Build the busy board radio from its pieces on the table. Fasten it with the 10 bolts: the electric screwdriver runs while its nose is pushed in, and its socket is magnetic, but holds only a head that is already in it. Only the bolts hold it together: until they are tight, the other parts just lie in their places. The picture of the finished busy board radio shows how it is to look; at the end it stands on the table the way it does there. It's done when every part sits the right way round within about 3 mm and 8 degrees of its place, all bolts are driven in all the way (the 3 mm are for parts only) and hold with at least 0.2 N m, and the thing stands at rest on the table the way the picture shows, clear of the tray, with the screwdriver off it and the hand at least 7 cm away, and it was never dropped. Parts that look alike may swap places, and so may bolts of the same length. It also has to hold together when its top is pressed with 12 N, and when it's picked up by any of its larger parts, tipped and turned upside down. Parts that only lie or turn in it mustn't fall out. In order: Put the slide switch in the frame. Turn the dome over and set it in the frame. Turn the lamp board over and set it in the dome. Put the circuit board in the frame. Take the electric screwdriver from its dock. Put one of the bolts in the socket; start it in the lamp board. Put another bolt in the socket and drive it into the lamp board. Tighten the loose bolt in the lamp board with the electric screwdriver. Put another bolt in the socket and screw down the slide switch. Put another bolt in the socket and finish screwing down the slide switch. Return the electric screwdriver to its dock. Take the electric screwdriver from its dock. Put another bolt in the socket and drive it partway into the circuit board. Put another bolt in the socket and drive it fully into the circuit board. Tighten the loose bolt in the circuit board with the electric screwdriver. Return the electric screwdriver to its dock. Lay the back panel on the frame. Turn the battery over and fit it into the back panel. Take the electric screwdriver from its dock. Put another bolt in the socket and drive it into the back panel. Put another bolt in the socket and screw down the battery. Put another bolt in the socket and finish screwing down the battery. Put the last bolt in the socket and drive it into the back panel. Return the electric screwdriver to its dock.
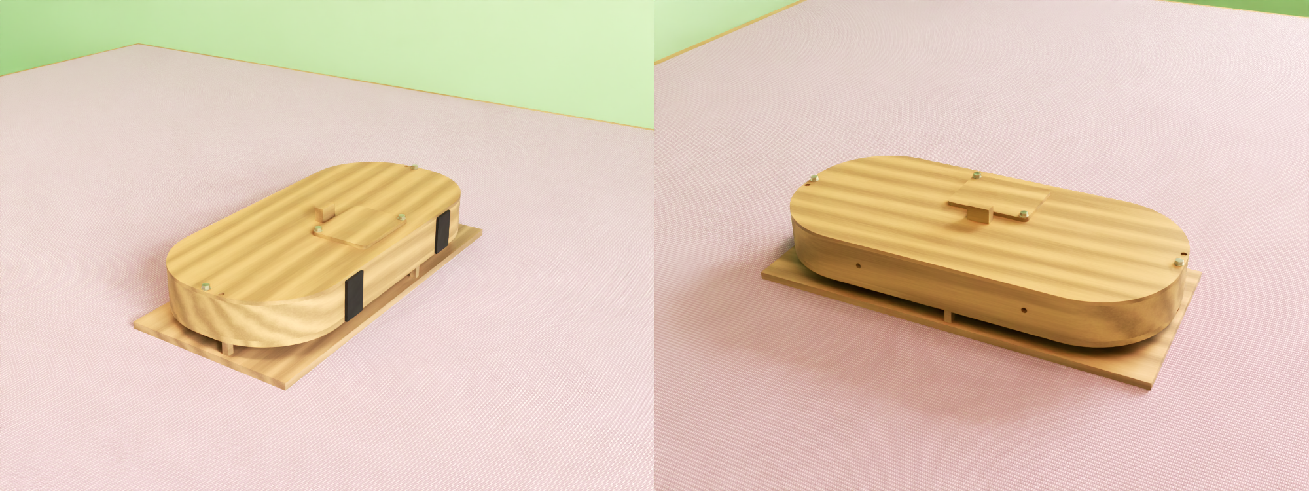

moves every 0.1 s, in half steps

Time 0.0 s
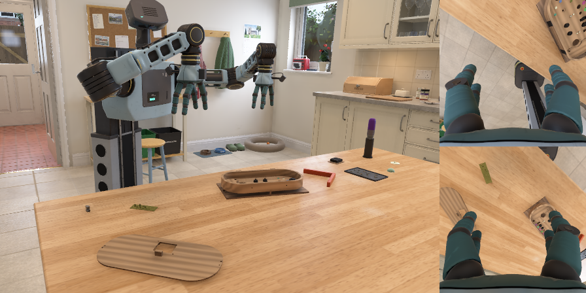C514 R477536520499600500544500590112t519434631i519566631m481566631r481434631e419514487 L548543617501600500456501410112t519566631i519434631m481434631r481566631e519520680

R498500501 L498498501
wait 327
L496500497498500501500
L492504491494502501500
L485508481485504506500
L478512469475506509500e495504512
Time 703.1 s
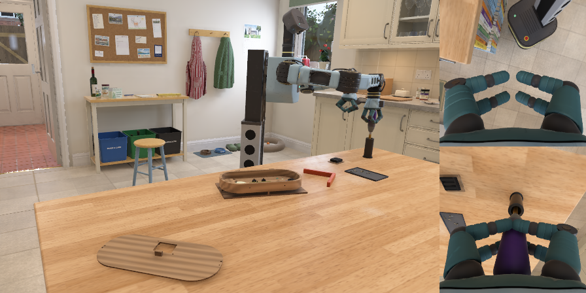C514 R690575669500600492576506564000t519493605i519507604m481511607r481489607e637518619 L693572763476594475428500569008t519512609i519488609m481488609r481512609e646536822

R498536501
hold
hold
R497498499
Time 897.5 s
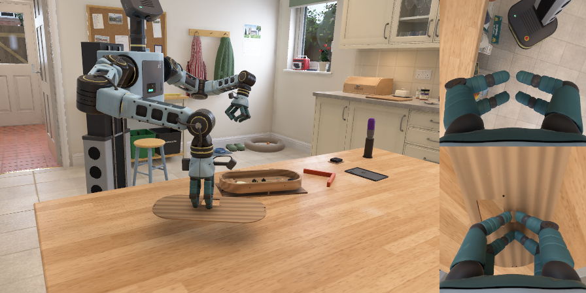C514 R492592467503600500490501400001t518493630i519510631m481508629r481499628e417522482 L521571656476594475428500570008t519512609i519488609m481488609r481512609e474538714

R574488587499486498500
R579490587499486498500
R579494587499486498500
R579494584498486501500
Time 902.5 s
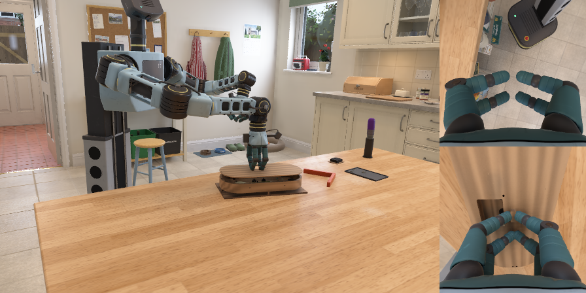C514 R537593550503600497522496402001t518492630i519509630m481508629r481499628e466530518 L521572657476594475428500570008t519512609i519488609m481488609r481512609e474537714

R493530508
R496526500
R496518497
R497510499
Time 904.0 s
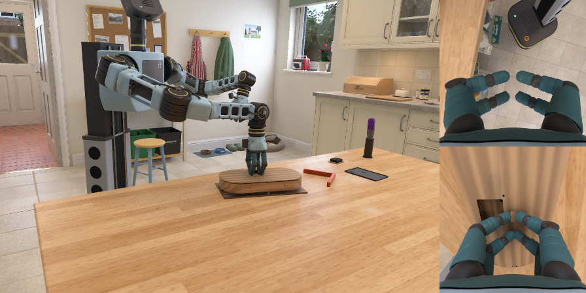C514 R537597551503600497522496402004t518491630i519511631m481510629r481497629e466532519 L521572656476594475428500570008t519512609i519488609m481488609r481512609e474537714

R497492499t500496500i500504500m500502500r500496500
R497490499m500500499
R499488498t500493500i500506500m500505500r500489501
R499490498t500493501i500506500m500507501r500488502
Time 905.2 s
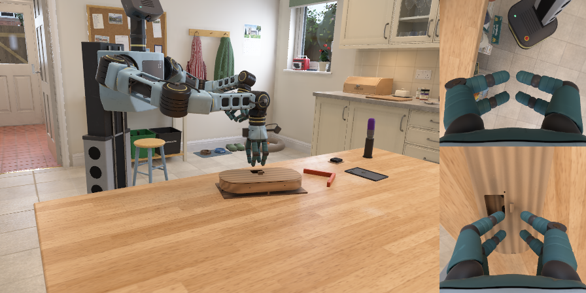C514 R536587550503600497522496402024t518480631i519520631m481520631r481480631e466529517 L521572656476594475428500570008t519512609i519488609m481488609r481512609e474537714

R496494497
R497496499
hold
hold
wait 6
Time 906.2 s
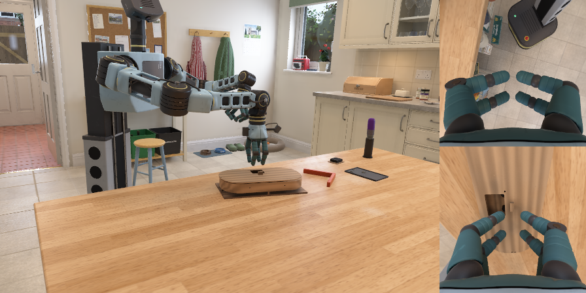C514 R536586550503600497522496402024t518480631i519520631m481520631r481480631e466528517 L521572656476594475428500570008t519512609i519488609m481488609r481512609e474538714

B501502494
B504506481
B508512464
B511518449
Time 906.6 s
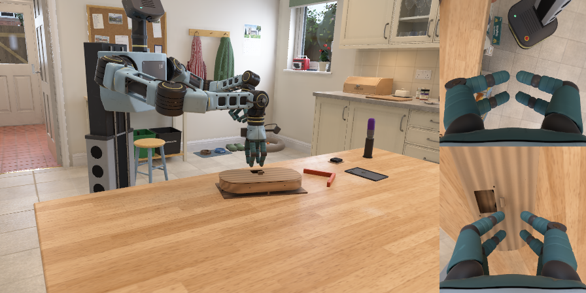C514 R534586544503600497515496401024t518480631i519520631m481520631r481480631e463528516 L527571651475594476433501574008t519512609i519488609m481488609r481512609e481538712

B514522437
B516523430
B516523429
B515522432
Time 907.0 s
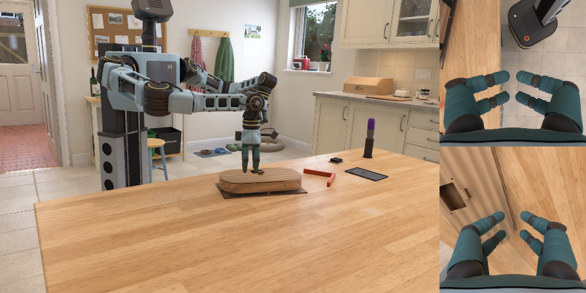C514 R529586530502600496498496400024t518480631i519520631m481520631r481480631e453528514 L540572636471594481447500585008t519512609i519488609m481488609r481512609e508538703

B513520440
B510516453
R496498500 B507511469
B503505485
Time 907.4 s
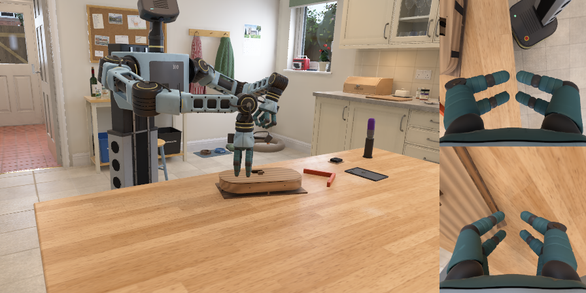C514 R522586518501600496483496402024t518480631i519520631m481520631r481480631e445528513 L549572622468594486460500592008t519512609i519488609m481488609r481512609e526538693

B501504488
B501509477
B503517459
B504523445
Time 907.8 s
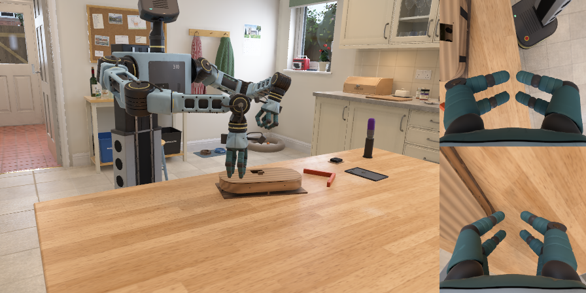C514 R516586513501600496475496403024t518480631i519520631m481520631r481480631e440528515 L551571614467594488468500595008t519512609i519488609m481488609r481512609e533538689

B505527435
B506528430
B506528429
B505526434
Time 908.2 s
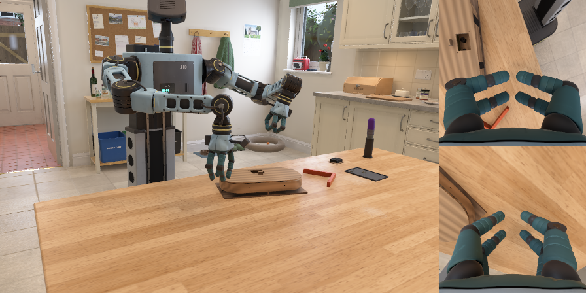C514 R502586505500600496456496410024t518480631i519520631m481520631r481480631e428528521 L556572597465594495487500599008t519512609i519488609m481488609r481512609e553538674

B504523444
B503517459
B502510476
hold
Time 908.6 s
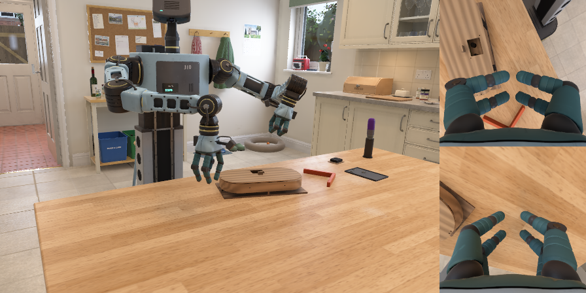C514 R494586502500600496447496415024t518480631i519520631m481520631r481480631e420528526 L557572588465594499497500600008t519512609i519488609m481488609r481512609e564538662

hold
hold
hold
hold
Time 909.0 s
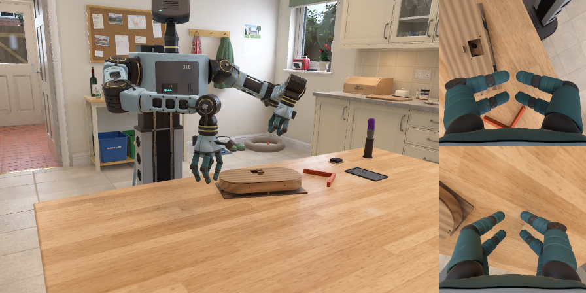C514 R494586501500600496447496415024t518480631i519520631m481520631r481480631e420528526 L557571588465594499497500600008t519512609i519488609m481488609r481512609e564538662

hold
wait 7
Lt500501501i500499501m500499502r500501502
Lt500510511i500490511m500491512r500509512
Lt500527521i500471521m500472522r500528522
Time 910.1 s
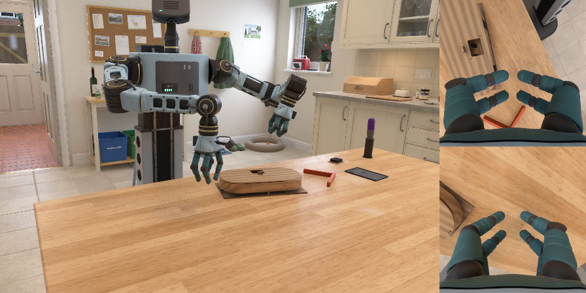C514 R494586501500600496447496415024t518480631i519520631m481520631r481480631e420528526 L557572588465594499497500600016t519517615i519484614m481484614r481516615e564538662

Lt500545521i500459521m500459521r500541521
Lt500542512i500455513m500455513r500545513
hold
Lt500513498i500481499m500481499r500519499
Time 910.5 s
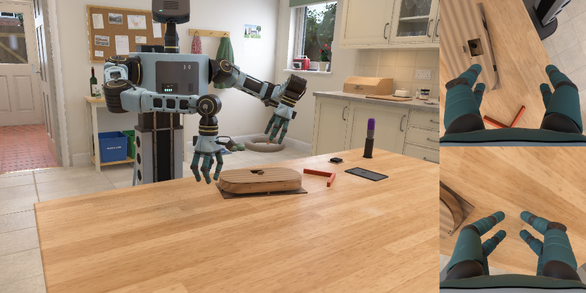C514 R494586501500600496447496415024t518480631i519520631m481520631r481480631e420528526 L557572588465594499497500600103t519561632i519442633m481441633r481558633e564538662

hold
Lm500497499
hold
R497498504500496500500t500489500i500511500m500511500r500489500 L498500501t500495501i500505500m500505500r500496500
R498498505500486500500t500477500i500523500m500523500r500477500 L501502497i500505500
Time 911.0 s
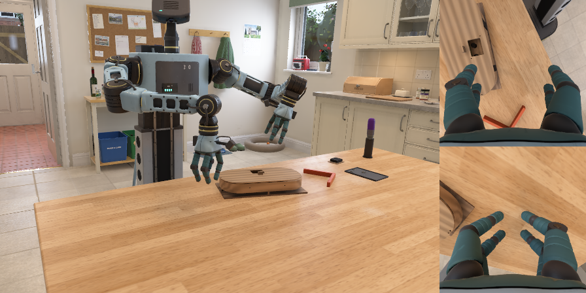C514 R494586502500600496448496414033t518475631i519524631m481524631r481476631e420528526 L557572588465594499497500600111t519563631i519436631m481436632r481564632e564538662

R500498512500470500500t500467500i500533500m500533500r500466500 L504504495501498497500t500495500e505494493
R499500519501450502500t500469500i500532500m500532500r500467500 L508508489502498495500t500498501i500503501m500502501r500498501
R500500528501428502500 L514512485502496492500t500489502i500518503m500518503r500482503e506492485
R501500534502408503500m500512499r500488499 L518516479501496490500t500478503i500534503m500534503r500466503
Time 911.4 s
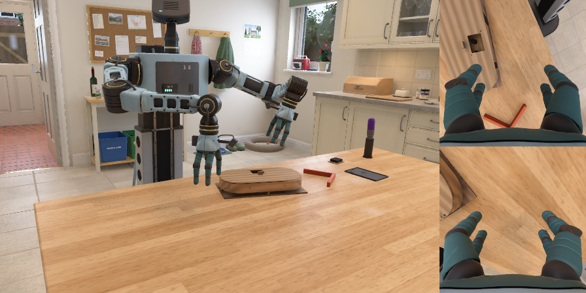C514 R494586505500600496478496403099t518441631i519557632m481557632r481442632e420528526 L559573586468595499496499600093t519555633i519446633m481446633r481555634e565537660

R502500540504392503500i500505499 L520520475501494490500t500474501i500539500m500539500r500460500
R505502541504386503500 L522520474500494488500t500509498i500488497m500488497r500511497
R505502541504384503500e502494499 L524520473500494488500r500524496
R506504543502382503500 L524520473500494488500
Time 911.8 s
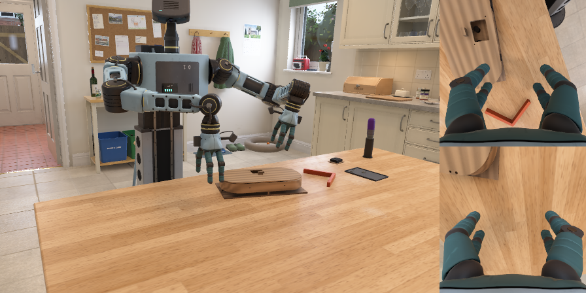C514 R495587512500600497544498410104t518440631i519560631m481559631r481440631e419528526 L564577581474596499492499600091t519556633i519449633m481448634r481551634e565538656

R504502544502382503500 L524520473500494488500t500508498m500486497
R504500544502382503500 L524520473500494488500
R504498544504384503500 L525520470500494488500
R505500545504382503500e507490501 L525520470500494488500
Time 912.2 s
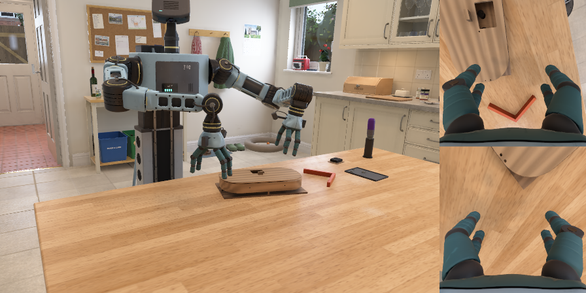C514 R495587520500600498592500460104t518440631i519560631m481559631r481440631e419527526 L569581576479598499489499599104t519560631i519440631m481440632r481559631e564540651

R504500544504382503500 L524518468500494488500
R502500545503382501500 L525518470500494488500
R500500546503384501500 L526518472500494488500
R501500547503384501500 L524518473500494488500
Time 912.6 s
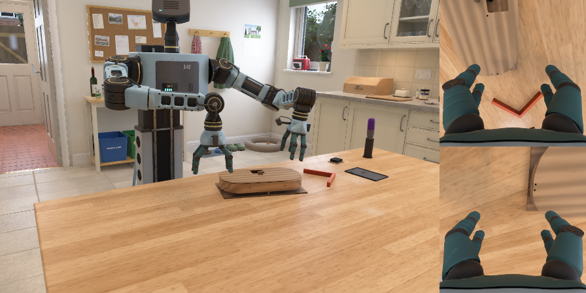C514 R495587526500600499598500521104t518440631i519560631m481559631r481440631e420526526 L573584571485599499486498599104t519560631i519440631m481440631r481560631e563541645

R502502549501382502500 L524518473500494488500
R503506546501382502500e513492502 L524520473500494488500
R503510542501382502500 L526520474499494487500
R503514537503382501500 L526520474499494487500
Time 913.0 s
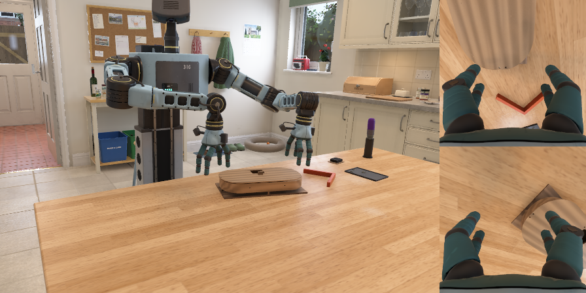C514 R496588533499600499561501579104t518440631i519560631m481559631r481440631e421525526 L578588566491600499482499598104t519560631i519440631m481440631r481560631e562541640

R502520536503386501500 L525520475500494488500
R502524533502394499500 L520522475500494488500
R501528530500408500500 L516526480500496491500
R499534523500428500500 L514532485500496491500
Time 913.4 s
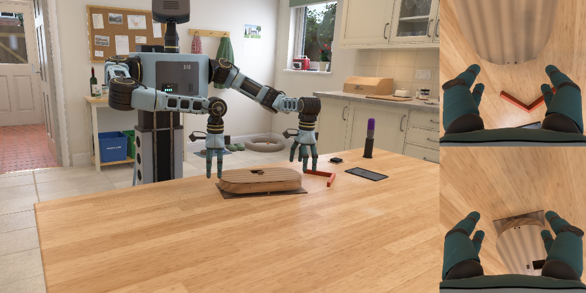C514 R497592538499600499501501600104t518440631i519560631m481559631r481440631e423526527 L582592562497600500478499598104t519560631i519440631m481440631r481560631e561541635

R498536517500450500500 L510534490
R499536510500474500500 L504536495
R498530505500488500500 L499532498
R499522503e506504503 L497522499
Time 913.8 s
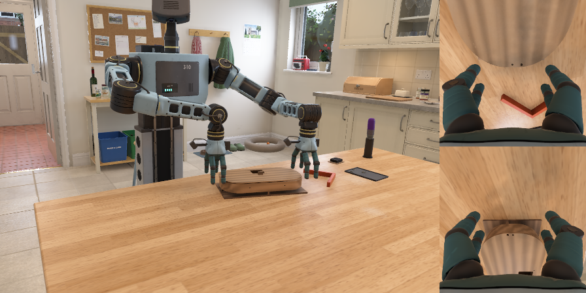C514 R498599540499600499478500598104t518440631i519560631m481559631r481440631e424528528 L584599561499600500477500597104t519560631i519440631m481440631r481560631e559543633

R498514501 L497512499
hold
hold
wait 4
R498500501 L496498500
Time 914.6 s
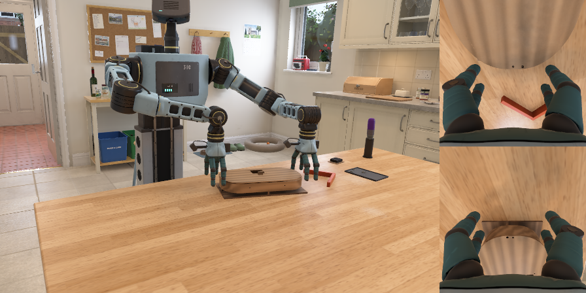C514 R498600540499600499478500598104t518440631i519560631m481559631r481440631e425528528 L584600561499600500477500597104t519560631i519440631m481440631r481560631e559544633

R501500502 L491498500
R506498503 L487498498
R511498503 L483498498
R513498502 L483498498
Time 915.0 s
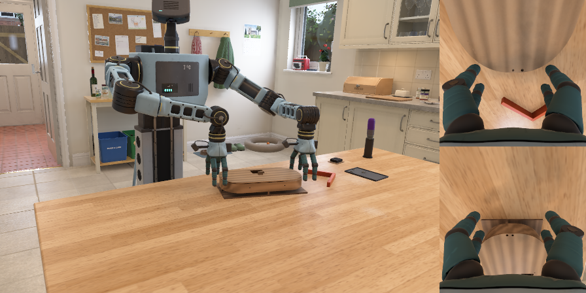C514 R499600541499600499478500597104t518440631i519560631m481559631r481440631e426529529 L583600560499600500477500597104t519560631i519440631m481440631r481560631e559544633

R513498502 L483498498
R514498504 L483498498
R512500505 L483498498
R512500505 L484498500
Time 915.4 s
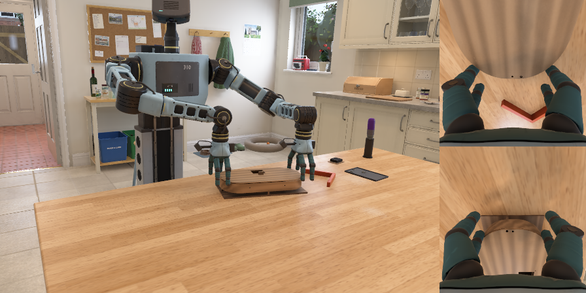C514 R502600541499600500478500598104t518440631i519560631m481560631r481440631e429529530 L580600560499600500477500597106t519560631i519439631m481440631r481560631e559545634

R507500505 L486498499
R505498504 L488498500
Li500504501
Rr500503501
Rr500504501 Lt501498500i500506502
Rr500505501 Li500507502
Li500508502
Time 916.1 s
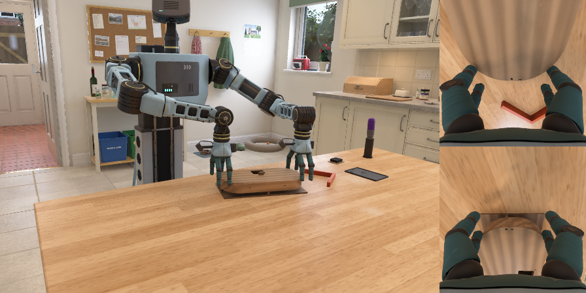C514 R503601541499600499478500598104t518440631i519560631m481561631r481438630e430529530 L579600559499600499477500597109t518562630i519437630m481440631r481560631e559545634

Rm500498500r500506501
R498498501r500506502 L494498501t501497501i500509503
R497498502r500506502 L497498502i500509503
R491496500m500497501r500507502 L500496504i500510503
R485496502r500507502 L506496506t501496501
R481488499m500497501 L509488509i500511503
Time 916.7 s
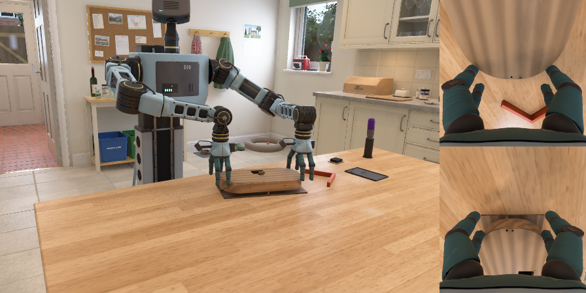C514 R502600541499600499478500598104t518440631i519560631m481560631r481441631e429529530 L580600560499600499477500597105t519559631i519439631m481440631r481560631e559545634

R478480498 L513480507t500497501
R482464496m500501500 L512464505t500499501i500509502
R486452496r500499500 L508450502t499502500
R494444497r500496499 L505444502i500498500
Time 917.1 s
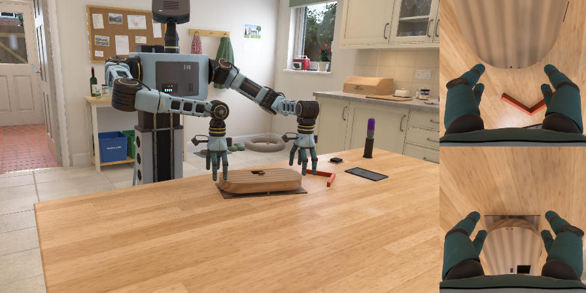C514 R499594541499600499478501598104t518440631i519560631m481560631r481444632e426527528 L582594561499600499477500597095t519559632i519448633m481440631r481560631e560543634

R496442497 L501444502i500494498
R497452499 L498452501i500493498
R498464501 L497464502
R498480501 L496478500i500497499
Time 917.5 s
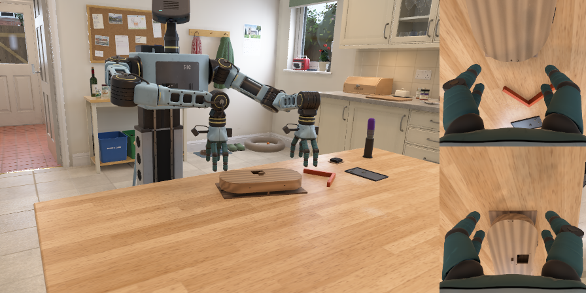C514 R499586540499600499478501598104t518440631i519560631m481560631r481441631e425523527 L582586561499600499477500597102t518560632i519441631m481440631r481560631e561540634

L498488501
hold
L498498501
hold
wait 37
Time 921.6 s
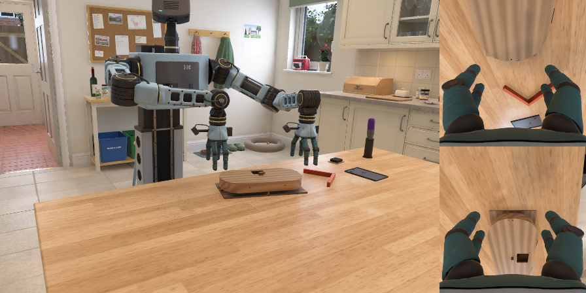C514 R499586540499600499478500598104t518440631i519560631m481560631r481441631e425523527 L582586561499600500477500597103t518560632i519440631m481440631r481560631e561540634

B500502500
B500510500
B500522499
B500535498
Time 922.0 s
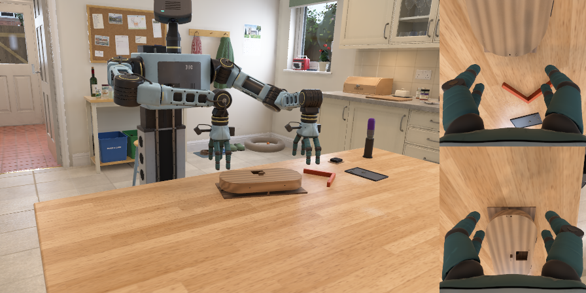C514 R503586543500600500478500598104t518440631i519560631m481560631r481441631e428523529 L586585563500600500478500597103t518560632i519440631m481440631r481560631e565540636

B500546498
B500554499
B500558498
B500558498
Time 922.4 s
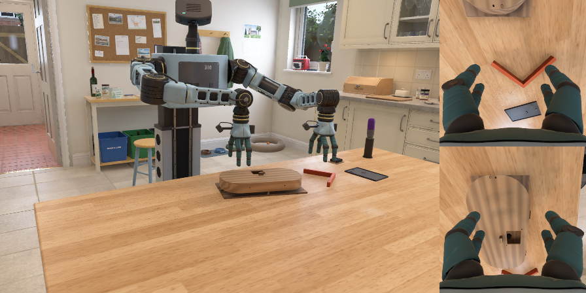C514 R523586555499600499479500598104t518440631i519560631m481560631r481441631e446523540 L606586574499600500478500598103t518560632i519440631m481440631r481560631e583540646

B500555498
R496498500 B500549499
B500540499
B500528499
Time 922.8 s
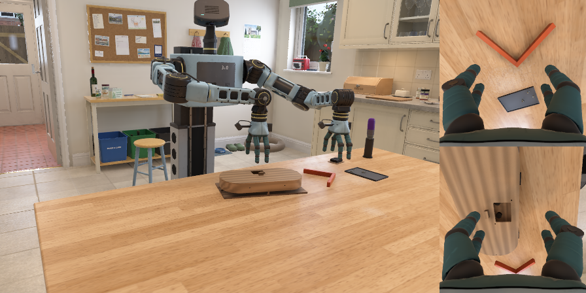C514 R539586564499600499479500598104t518440631i519560631m481560631r481441631e463523551 L622586584499600499478500598103t518560632i519440631m481440631r481560631e600540656

B500514499
hold
hold
hold
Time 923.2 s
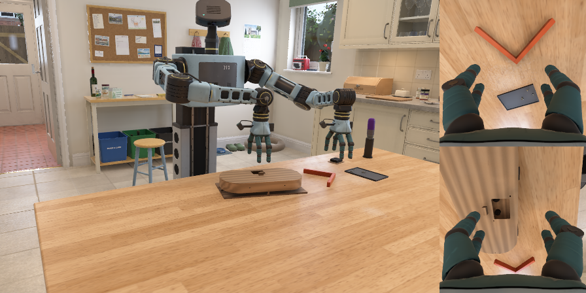C514 R540586565499600500479500598104t518440631i519560631m481560631r481441631e465523552 L623585584499600500479500598103t518560632i519440631m481440631r481560631e603540658

hold
hold
hold
hold
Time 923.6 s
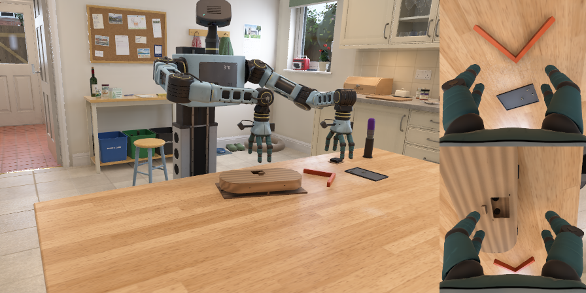C514 R540586565499600499479500598104t518440631i519560631m481560631r481441631e466523552 L624586584499600500479500598103t518560632i519440631m481440631r481560631e603540658

hold
hold
hold
hold
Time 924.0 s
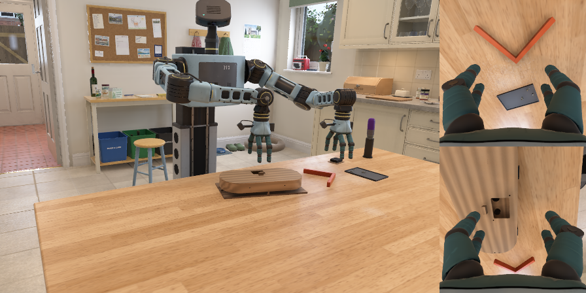C514 R540586565499600499479500598104t518440631i519560631m481560631r481441631e466523552 L623586584499600500479500598103t518560632i519440631m481440631r481560631e603540658

hold
Li500501500r500499500
L501498506t500489500i500512500m500511500r500488500
L506498515500502500500
L518500536500504500500t500490500i500512500m500511500r500489500
L531502559500506500500t500490500i500511500m500510500r500489500
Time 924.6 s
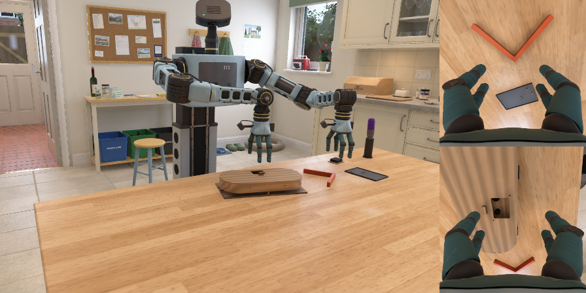C514 R540586565499600499479500598104t518440631i519560631m481560631r481441631e466523552 L624586586499600500479500598085t518550632i519449631m481448632r481550631e604540660

L544504583500506500500t500490500i500512500m500511500r500489500
L554506600500508500500t500490500m500511500r500490500
L559510614500510500500t500497500i500505500m500503500r500496500
L562512619500512500500t500496500i500503500m500504500r500496500
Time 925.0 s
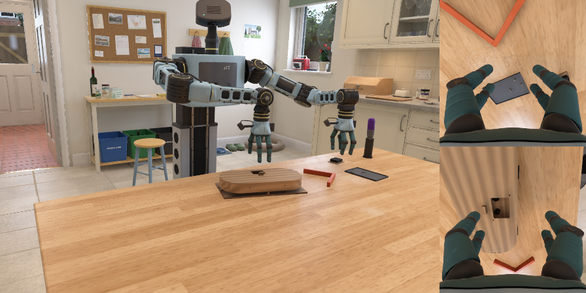C514 R540586565499600499479500598104t518440631i519560631m481560631r481441631e466523552 L634587602499600499484501599062t518539632i519461631m481460632r481539631e607538674

L563512621500512500500t500497499i500506499m500506499r500494499
L564512622502512499500t500486497i500522496m500522496r500479496
L563510621502510499500t500475494i500537489m500537489r500463489
L565508620502510499500t500502500i500496500m500497500r500504500
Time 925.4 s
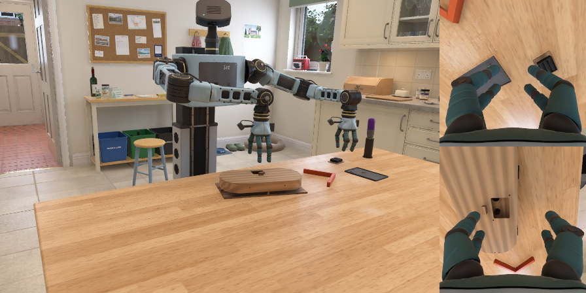C514 R540586565499600499479500598104t518440631i519560631m481560631r481441631e466523552 L645590623499600499491501600033t518527629i519478629m481477629r481523629e608532691

L559506609500510500500
L549504599500510500500t500516503i500477505
L534504577
L522502556502504499500
